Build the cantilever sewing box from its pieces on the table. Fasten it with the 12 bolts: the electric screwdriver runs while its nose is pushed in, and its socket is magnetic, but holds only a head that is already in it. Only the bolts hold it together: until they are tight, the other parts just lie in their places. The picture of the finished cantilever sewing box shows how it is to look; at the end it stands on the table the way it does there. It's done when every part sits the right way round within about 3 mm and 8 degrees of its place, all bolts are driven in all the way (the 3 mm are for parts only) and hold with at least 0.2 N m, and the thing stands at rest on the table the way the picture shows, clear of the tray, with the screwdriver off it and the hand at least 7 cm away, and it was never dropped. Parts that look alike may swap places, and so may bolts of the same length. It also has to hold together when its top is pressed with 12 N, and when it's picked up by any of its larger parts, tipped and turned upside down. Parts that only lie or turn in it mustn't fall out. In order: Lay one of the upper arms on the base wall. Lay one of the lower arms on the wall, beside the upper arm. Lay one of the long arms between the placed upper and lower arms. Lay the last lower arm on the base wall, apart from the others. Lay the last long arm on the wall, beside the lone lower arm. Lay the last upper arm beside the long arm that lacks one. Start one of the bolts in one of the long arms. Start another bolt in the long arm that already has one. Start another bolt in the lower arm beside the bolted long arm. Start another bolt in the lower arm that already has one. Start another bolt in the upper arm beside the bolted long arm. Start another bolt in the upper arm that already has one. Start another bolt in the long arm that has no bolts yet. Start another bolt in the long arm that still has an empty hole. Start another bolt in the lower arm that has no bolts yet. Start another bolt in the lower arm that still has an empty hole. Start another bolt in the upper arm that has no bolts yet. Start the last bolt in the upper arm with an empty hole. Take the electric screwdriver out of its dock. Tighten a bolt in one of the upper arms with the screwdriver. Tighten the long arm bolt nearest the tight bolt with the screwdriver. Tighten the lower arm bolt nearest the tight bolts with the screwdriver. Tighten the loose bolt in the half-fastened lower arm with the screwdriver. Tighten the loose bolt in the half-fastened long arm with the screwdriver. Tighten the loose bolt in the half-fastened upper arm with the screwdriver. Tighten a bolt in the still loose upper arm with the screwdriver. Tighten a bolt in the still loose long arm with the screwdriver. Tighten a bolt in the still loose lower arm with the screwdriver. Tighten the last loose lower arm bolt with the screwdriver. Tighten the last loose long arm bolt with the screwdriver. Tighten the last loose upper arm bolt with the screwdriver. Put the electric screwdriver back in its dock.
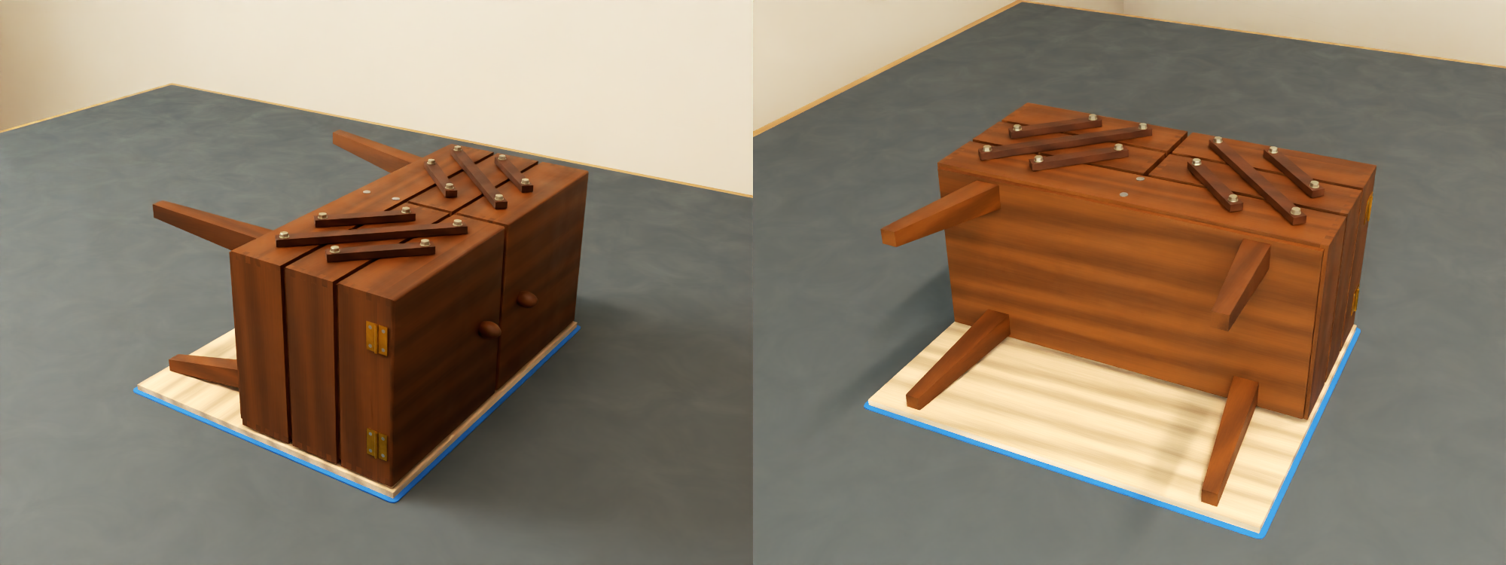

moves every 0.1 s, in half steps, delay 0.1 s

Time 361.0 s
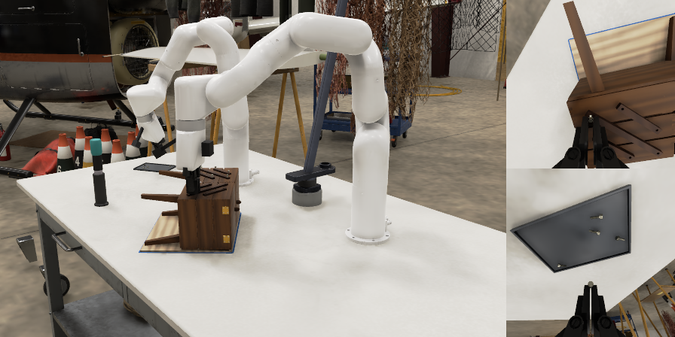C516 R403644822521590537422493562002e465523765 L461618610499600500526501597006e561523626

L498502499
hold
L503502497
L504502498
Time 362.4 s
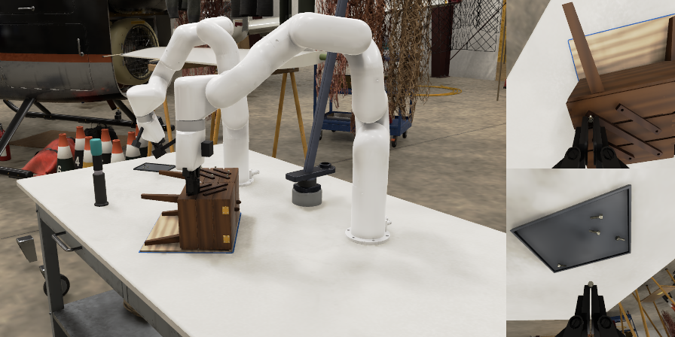C516 R403644822521590537422493562002e465523765 L461619610499600500526500597006e561523626

hold
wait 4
L501504498500520497500
L499504494500546497500
L498506493500574500500
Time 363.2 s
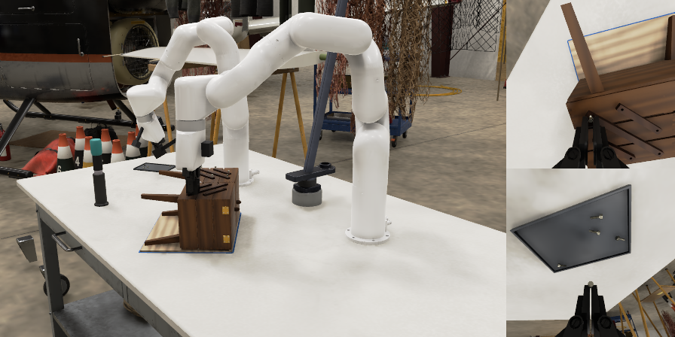C516 R403644822521590537422493562002e465523765 L461619610499600500531500595006e561523626

L496506492500596500500
L494506492498610499500
L491506492498614499500
L491506495497614500500e487504507
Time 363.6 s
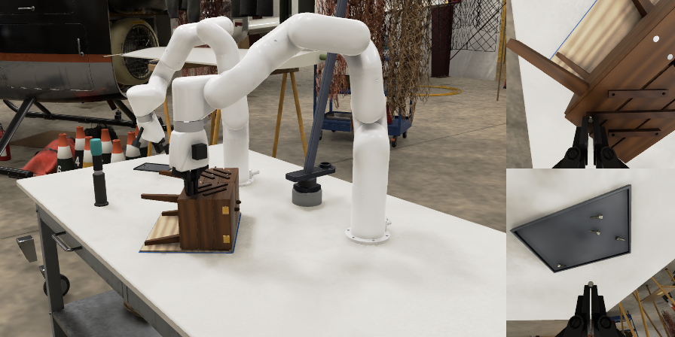C516 R403644822521590537422493562002e465523765 L459619608500600500582500557006e559523625

L490506497499616502500
L490506500499616502500
L489506501500616500500
L492506504498614499500
